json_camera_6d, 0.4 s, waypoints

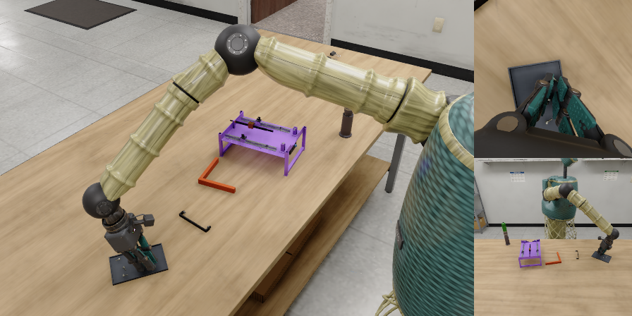R -244 278 1162, 34 77 54, -12 61 -79, 11. Base. Camera 946, -3 -79 -61
{"arm": {"position": [-0.244, 0.278, 1.162], "rotation": [0.933, -0.205, -0.296, -0.116, 0.607, -0.786], "gripper": 0.011}, "base": [0.000, 0.000, 0.000]}

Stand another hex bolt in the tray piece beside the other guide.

{"arm": {"position": [-0.244, 0.277, 1.162], "rotation": [0.933, -0.205, -0.296, -0.116, 0.607, -0.786], "gripper": 0.000}, "base": [0.000, 0.000, 0.000]}
